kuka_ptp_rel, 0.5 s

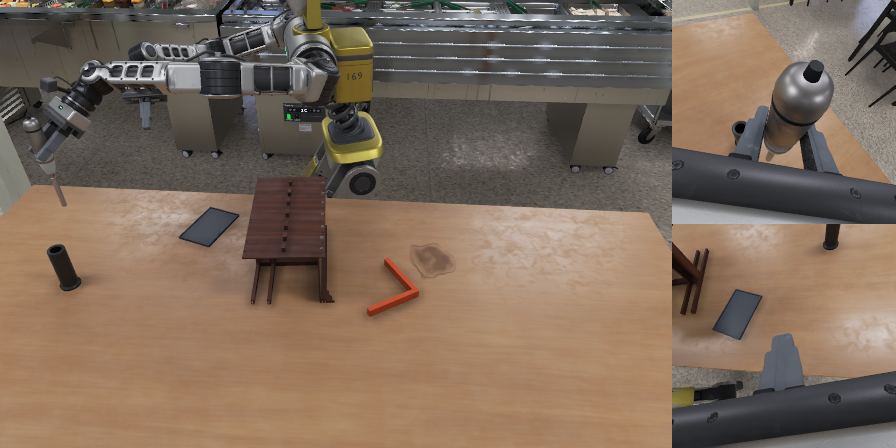R joints 71 10 -58 74 90 -70 -36, 515 104 218, 1 74 -67, 100 -2 0, 0. L joints 114 38 -119 68 60 -62 -105, 689 385 309, 67 46 -58, 57 -82 0, 34. Torso joints 364. Base. Camera 195 1496 888, -11 -78 -61, -99 15 -1

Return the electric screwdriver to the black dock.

R: GRIP(0.3)
L: PTP_REL {A1 -3.94, A2 -3.58, A3 0.26, A4 -6.14, A5 -0.28, A6 2.45, A7 -0.33}
L: GRIP(24.3)
